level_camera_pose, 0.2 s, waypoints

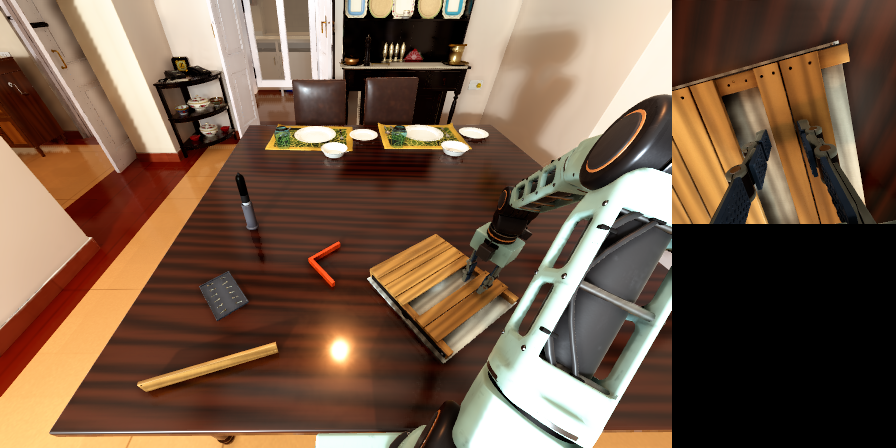R 404 624 466, 0 100 0, 54 0 -84, 38. Base. Camera 689, 0 66 75, 100 0 0
R601656367500600500554500416038 B500500500

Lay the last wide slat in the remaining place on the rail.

R599651366501600500553499415025
